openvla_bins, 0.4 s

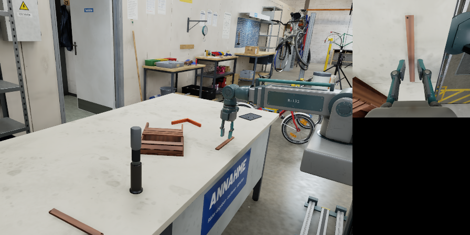R 260 88 1338, -5 95 31, 83 21 -52, 29. Base. Camera 540, 4 -95 -31

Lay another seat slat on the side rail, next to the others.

128 134 130 128 128 128 78 128 128 128
